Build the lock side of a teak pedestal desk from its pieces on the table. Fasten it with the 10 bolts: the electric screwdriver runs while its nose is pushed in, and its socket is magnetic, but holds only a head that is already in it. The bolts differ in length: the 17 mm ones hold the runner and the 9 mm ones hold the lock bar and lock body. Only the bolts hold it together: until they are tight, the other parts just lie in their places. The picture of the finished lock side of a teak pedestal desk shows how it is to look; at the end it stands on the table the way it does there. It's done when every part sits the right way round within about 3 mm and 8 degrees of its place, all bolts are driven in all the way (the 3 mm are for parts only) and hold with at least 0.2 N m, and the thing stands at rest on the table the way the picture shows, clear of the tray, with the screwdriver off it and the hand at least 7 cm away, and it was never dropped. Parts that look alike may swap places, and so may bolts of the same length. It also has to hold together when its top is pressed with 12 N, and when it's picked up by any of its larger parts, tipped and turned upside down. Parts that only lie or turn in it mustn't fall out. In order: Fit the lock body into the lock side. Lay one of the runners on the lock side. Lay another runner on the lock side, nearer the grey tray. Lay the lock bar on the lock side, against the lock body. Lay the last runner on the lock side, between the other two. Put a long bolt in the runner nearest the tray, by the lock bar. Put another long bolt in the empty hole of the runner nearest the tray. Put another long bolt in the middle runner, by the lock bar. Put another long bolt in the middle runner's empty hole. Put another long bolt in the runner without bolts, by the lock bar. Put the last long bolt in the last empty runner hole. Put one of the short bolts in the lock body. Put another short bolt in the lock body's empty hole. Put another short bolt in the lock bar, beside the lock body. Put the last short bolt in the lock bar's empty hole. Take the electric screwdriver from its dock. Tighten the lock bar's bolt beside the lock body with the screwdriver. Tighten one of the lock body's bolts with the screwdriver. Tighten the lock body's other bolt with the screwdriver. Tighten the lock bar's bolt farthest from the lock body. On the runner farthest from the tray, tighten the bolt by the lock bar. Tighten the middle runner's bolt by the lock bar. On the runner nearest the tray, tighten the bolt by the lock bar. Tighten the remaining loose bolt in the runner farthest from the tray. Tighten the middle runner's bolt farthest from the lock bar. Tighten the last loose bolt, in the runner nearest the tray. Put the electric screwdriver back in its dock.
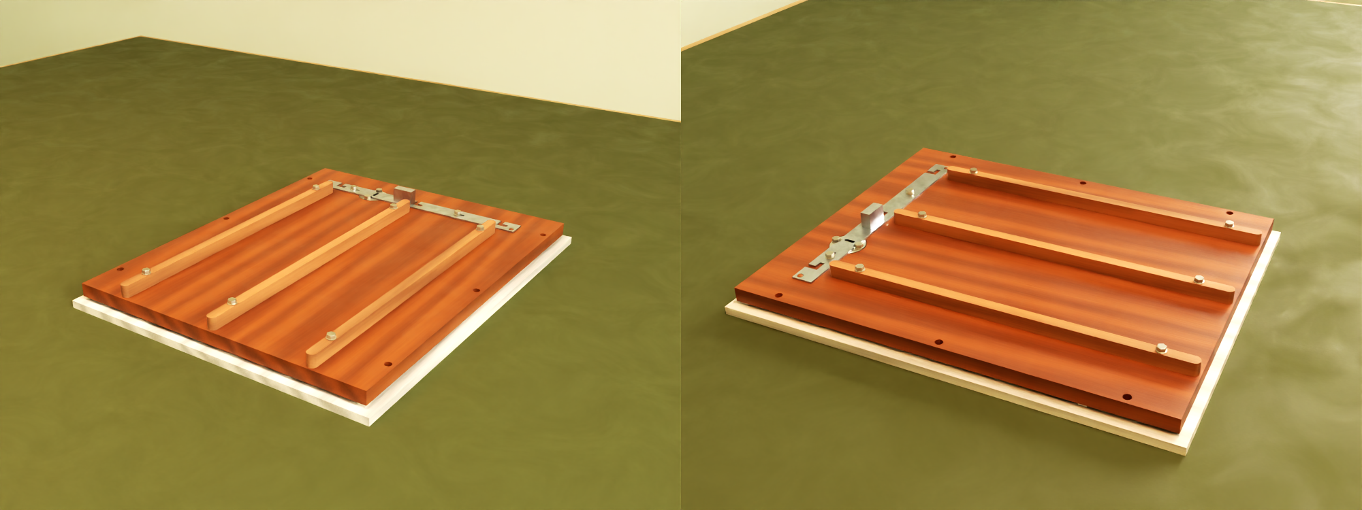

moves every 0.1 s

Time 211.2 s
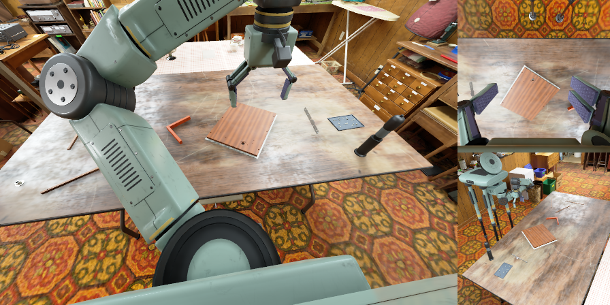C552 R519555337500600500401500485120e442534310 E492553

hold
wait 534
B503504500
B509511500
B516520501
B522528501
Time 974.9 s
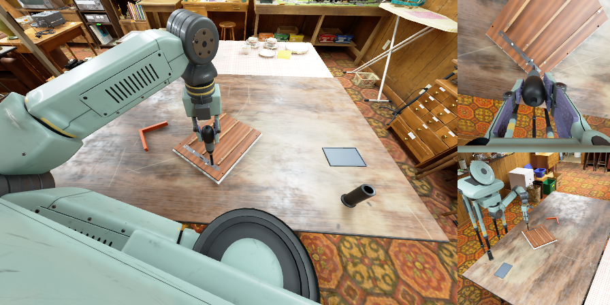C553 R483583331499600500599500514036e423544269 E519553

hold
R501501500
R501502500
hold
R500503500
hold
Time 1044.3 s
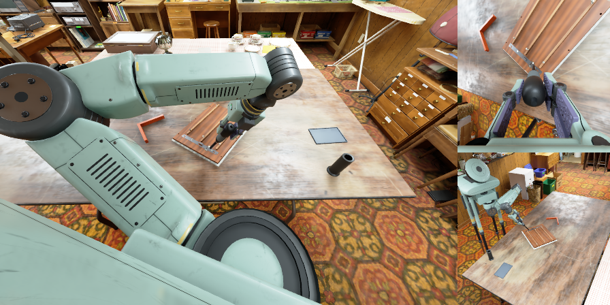C553 R498588341458587525590540515036e439533295 E519553

hold
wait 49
R500500501
R499500503
R498501504
R498501504
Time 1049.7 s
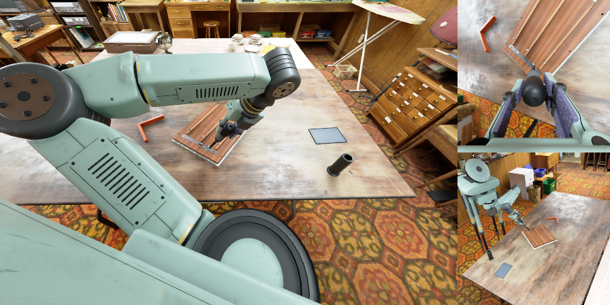C553 R497588343457587525590541514036e439533295 E519553

R498501504
R498501505
hold
hold
R500499500
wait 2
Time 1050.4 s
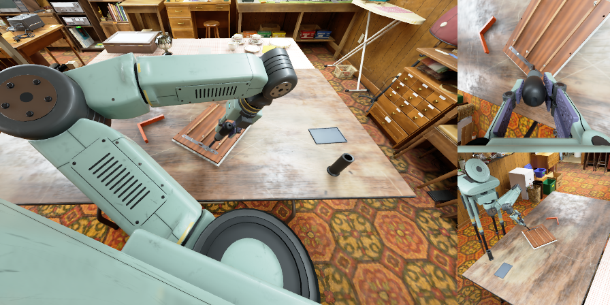C553 R496589344457587525590541514036e439534296 E519553

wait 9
R500500501
hold
R500500501
R499500501e499504502
R499502501
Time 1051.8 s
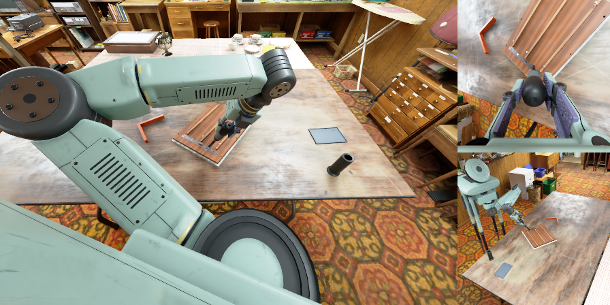C553 R496590345457587525590541514036e439534296 E519553

R499502501
R500499500
hold
hold
hold
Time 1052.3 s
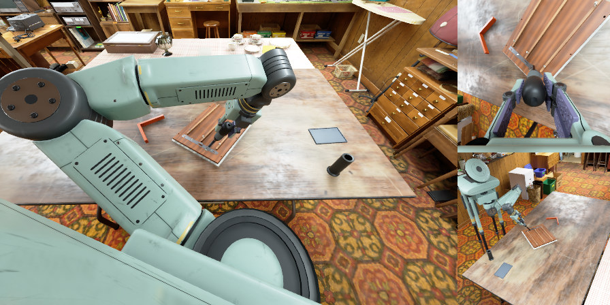C553 R496590345457587525590541514036e439535296 E519553

hold
hold
hold
hold
hold
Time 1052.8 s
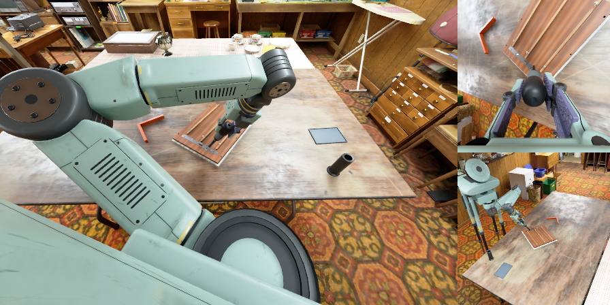C553 R496590345457587525590541514036e439535296 E519553

R500500500
R499502500
R499502500
R499503500
hold
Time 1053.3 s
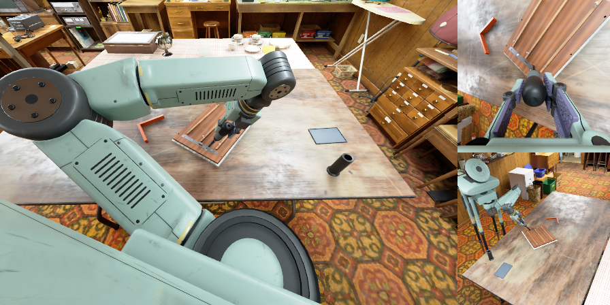C553 R496590345456586526590541515036e439535296 E519553

hold
R499502501
hold
hold
hold
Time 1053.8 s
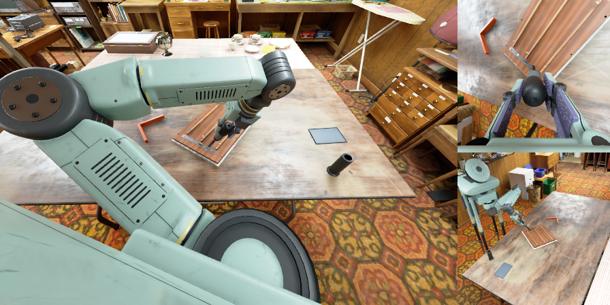C553 R496590345456586525590541515036e439535296 E519553

hold
hold
hold
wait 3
Re499498497
hold
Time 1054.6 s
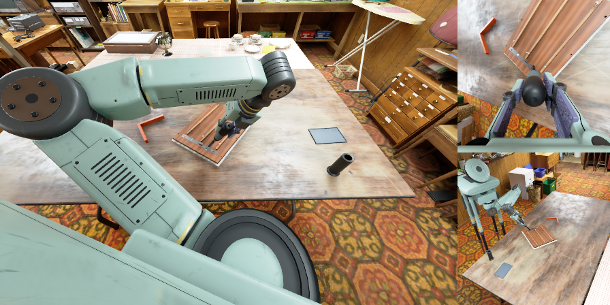C553 R496590345456586526590541515036e439534296 E519553

R498502500
hold
R499502500
R501500500
R502498500
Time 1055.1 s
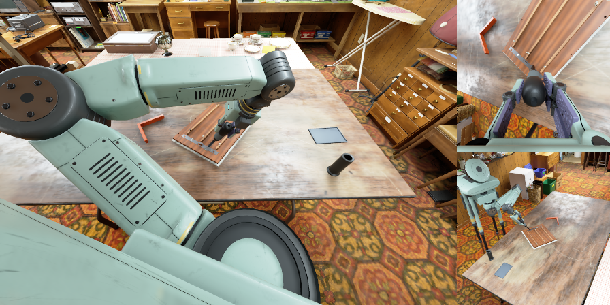C553 R496590345456586526590541515036e439534296 E519553

R502496499
R503493498
R502491498e500502502
R500490499499501498500
R493491503496502494500e488514494
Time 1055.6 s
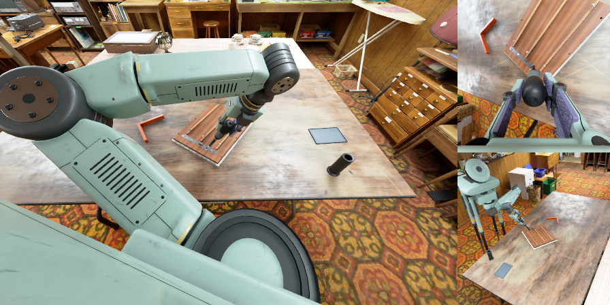C553 R497587344458587525591540513036e438535296 E519553

R486491505494502491500
R481492507493502489500e482512480
R479492508492502488500
R479493509492502488500e487506480
R479494510492502488500e490502482
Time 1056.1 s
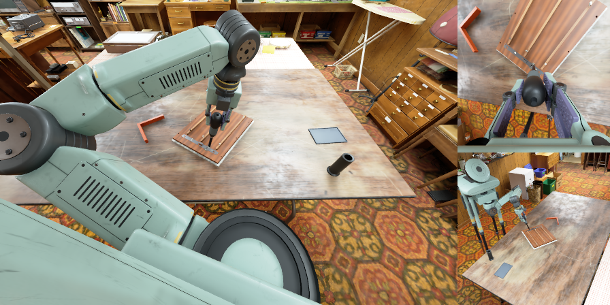C553 R487583348478597513598521506036e430542287 E519553

R480495510492502488500
R480496510492501488500e492511493
R482499509493500490500e495504493
R487499506496500493500e498495492
R493499503498500496500
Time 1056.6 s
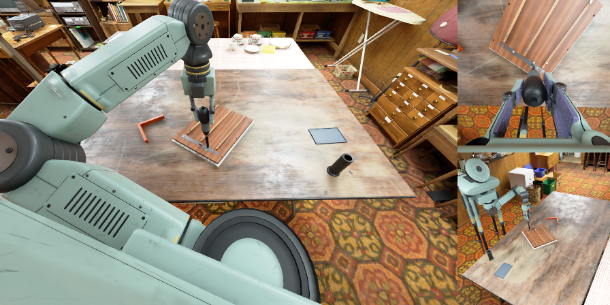C553 R478582353498600501600502502036e427544282 E519553

hold
hold
hold
hold
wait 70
R500500501
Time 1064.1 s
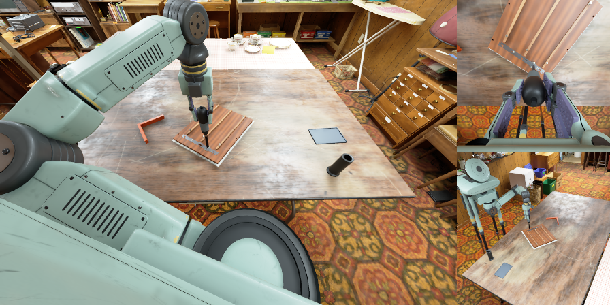C553 R477582353500600500600500503036e427544282 E519553

R501501504
R502502507
R502502507
R501502506
hold
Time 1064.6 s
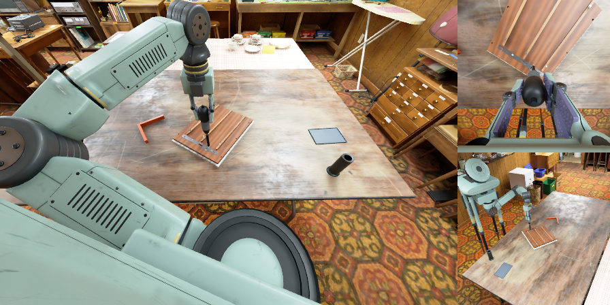C553 R478584356500600500600500503036e427545284 E519553

hold
hold
hold
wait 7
R500501500
R500502500
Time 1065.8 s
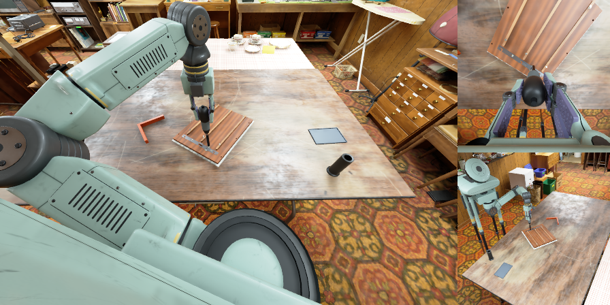C553 R478584356500600500600500503036e427545284 E519553

R500502500
R501501500
hold
R500499500
R499499500
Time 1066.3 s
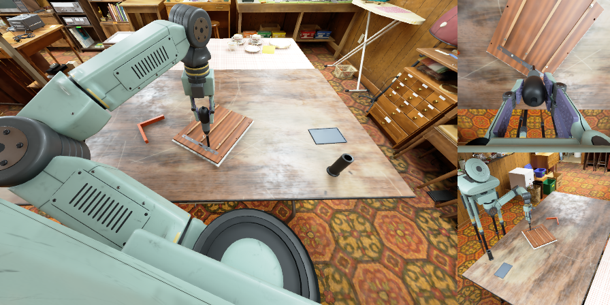C553 R478585356499600500600501503036e427545284 E519553

hold
hold
R500499500
R500499500501500500500
hold
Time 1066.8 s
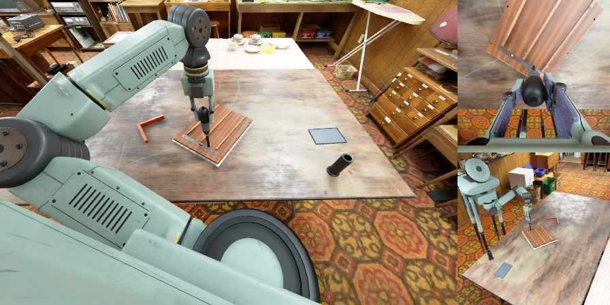C553 R478585356500600500600500503036e427545284 E519553

R500499500
hold
hold
hold
hold
R500500500
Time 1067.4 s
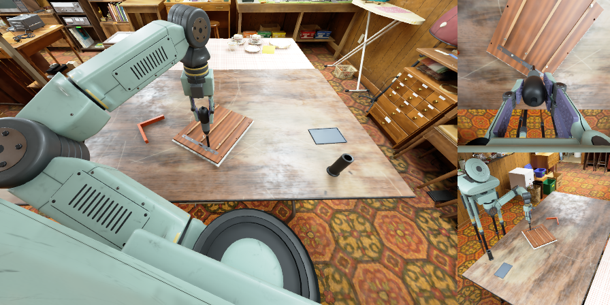C553 R478585356500600500600500503036e427545284 E519553

R500502500
R500504500
R500505500
hold
hold
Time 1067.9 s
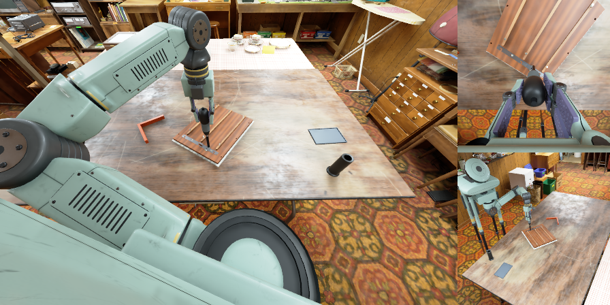C553 R478586356499600500600501503036e427546284 E519553

hold
R500504501
hold
hold
R500503500
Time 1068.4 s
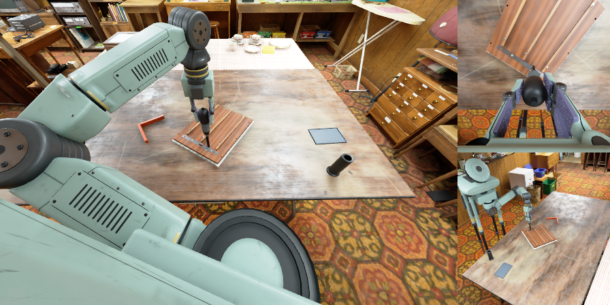C553 R477586356500600500600500503036e427546284 E519553

hold
R500504500
hold
hold
hold
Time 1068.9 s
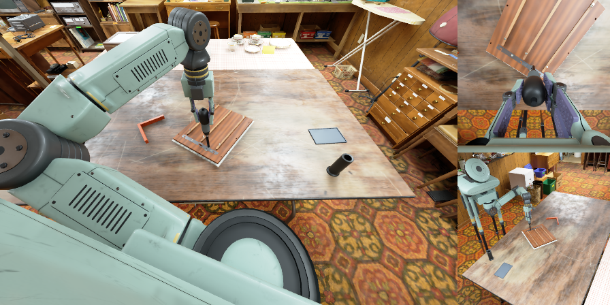C553 R477586356500600500600500503036e427546284 E519553

hold
R500504501
hold
hold
R500504500
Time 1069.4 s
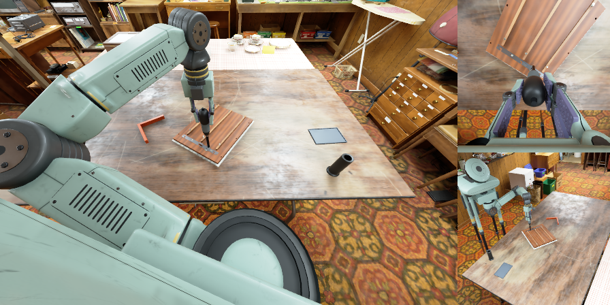C553 R477586356500600500600500503036e427546284 E519553

hold
hold
hold
hold
R500504501
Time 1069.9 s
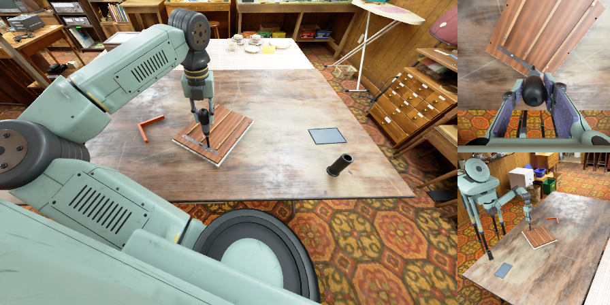C553 R477587356500600500600500503036e427546284 E519553

hold
hold
R501504500
R501504500
hold
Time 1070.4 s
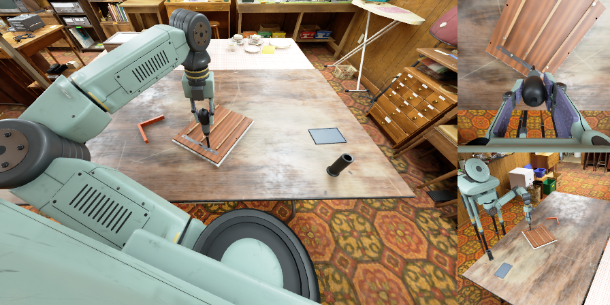C553 R478587356499600500600501503036e427546284 E519553

hold
R500504500
hold
hold
hold
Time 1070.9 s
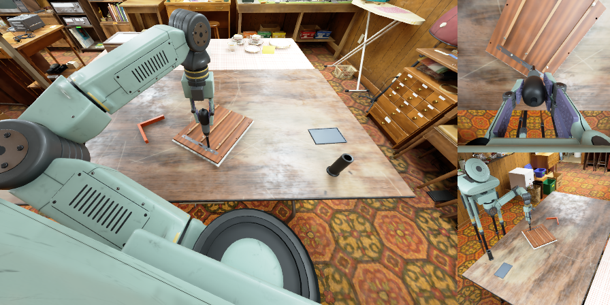C553 R477587356499600500600501503036e427546284 E519553

hold
hold
R500505501
hold
R500504500
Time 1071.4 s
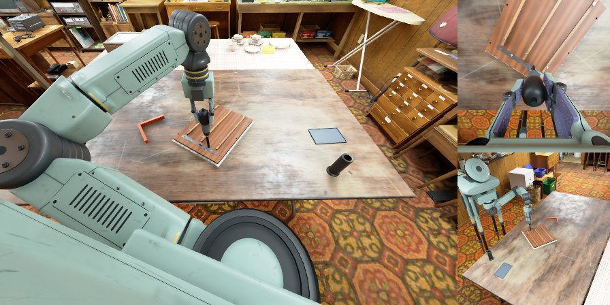C553 R477587356500600500600500503036e427546284 E519553

hold
hold
hold
hold
hold
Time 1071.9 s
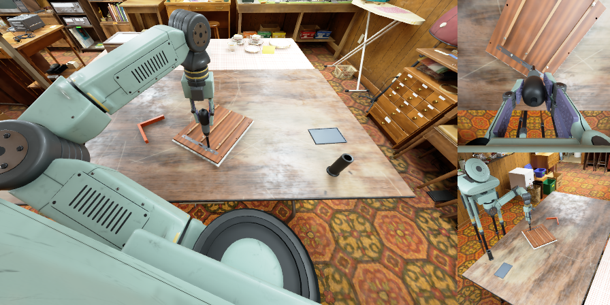C553 R477587356500600500600500503036e427546284 E519553

Re505477490
hold
hold
R500503501
R500496501
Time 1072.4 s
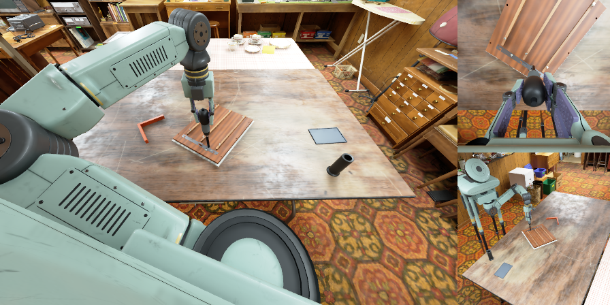C553 R477586356500600500600500503036e428540282 E519553

R500490500
R500492500
hold
hold
hold
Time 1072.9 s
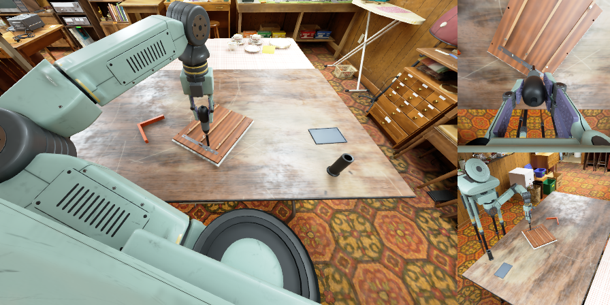C553 R477584356500600501600500503036e429539281 E519553

hold
hold
hold
hold
hold
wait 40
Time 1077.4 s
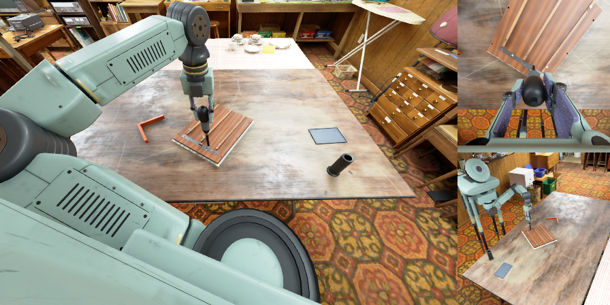C553 R477584356500600501600500503036e429539281 E519553

R500496500
R500492499
R495488501
R489487505
R478490509
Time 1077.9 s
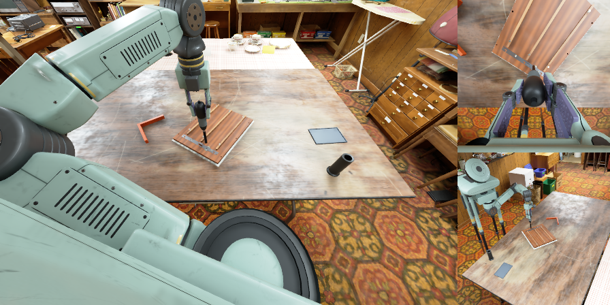C553 R474579357500600501600500503036e429537281 E519553

R467494512499500500500
R462499512
R464502512
R476505508
R488507504
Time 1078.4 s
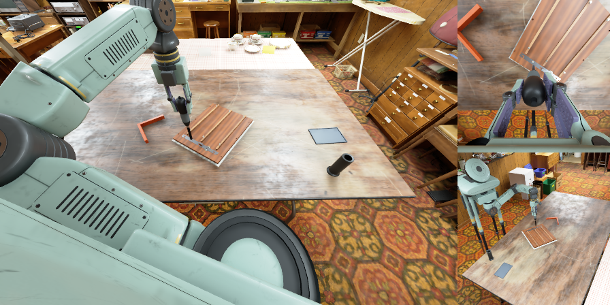C553 R458580363500600499600500503036e428540280 E519553

R497505501
R500502500
hold
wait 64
R500497500
R500493500
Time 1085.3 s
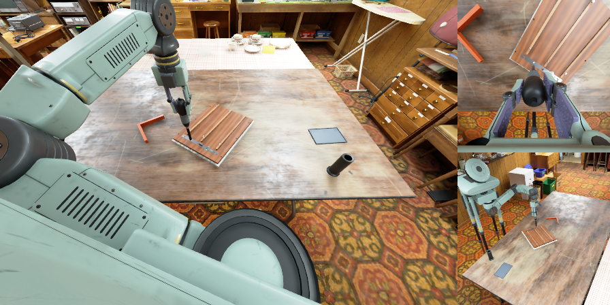C553 R458581363500600500600500503036e427541280 E519553

R500492500
hold
hold
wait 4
B501499499
B506495492
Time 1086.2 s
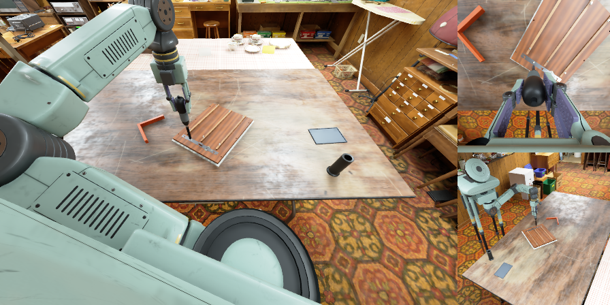C553 R458580363500600500600500503036e428540280 E519553

B515487481
B526478468
B535470457
B541464449
B545460444
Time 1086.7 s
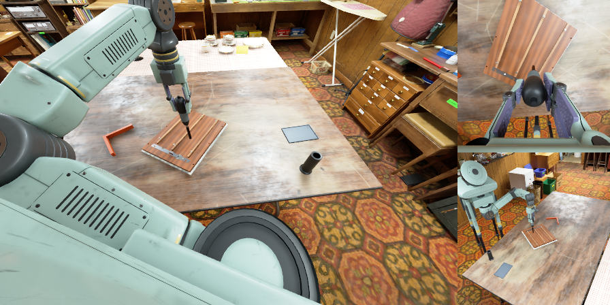C553 R458580363500600500600500503036e428540280 E519553

B546459443
B544460444
B539465449
B534470456
B526477467
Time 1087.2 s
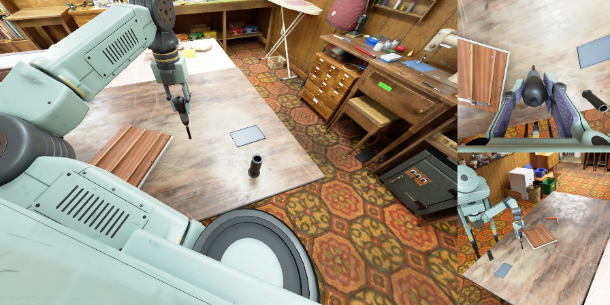C553 R458580363499600500600501503036e427540280 E519553

B516486480
B507494491
hold
hold
hold
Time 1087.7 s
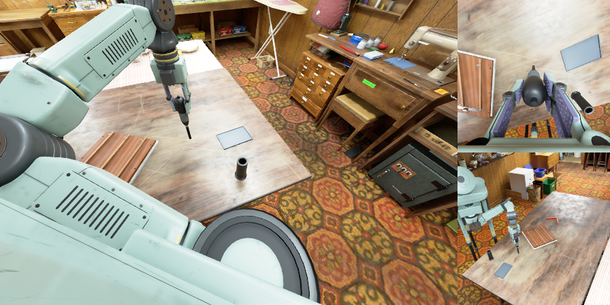C553 R458580363500600500600500503036e428540280 E519553

hold
hold
hold
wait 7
E501500
E512497
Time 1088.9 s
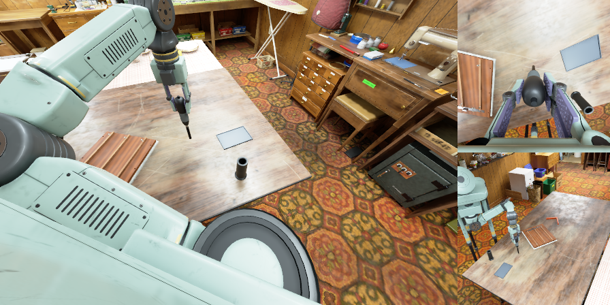C553 R458580363500600500600500503036e428540280 E519553

E537489
E570479
E604468
E629460
E644455
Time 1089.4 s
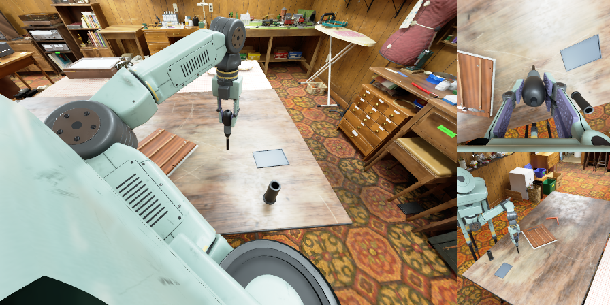C547 R508582368500600500594500466036e450542302 E540547

E646455
E633459
E610466
E577476
hold
